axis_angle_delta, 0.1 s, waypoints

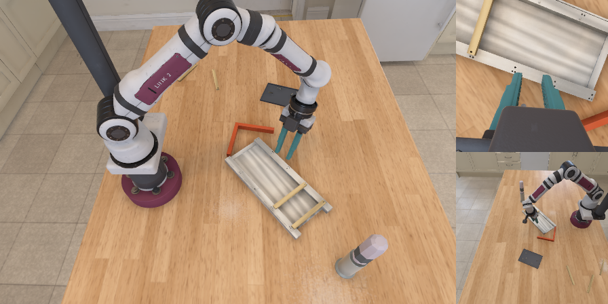R 390 68 820, -22 -26 -94, -80 60 2, 27. Camera 282 -392 1489, -7 57 -82, 100 3 -6

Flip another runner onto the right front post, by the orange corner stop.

position: -2.1 9.0 -0.1; rotation: -0.11 0.16 0.98 12.2; gripper: 3.0
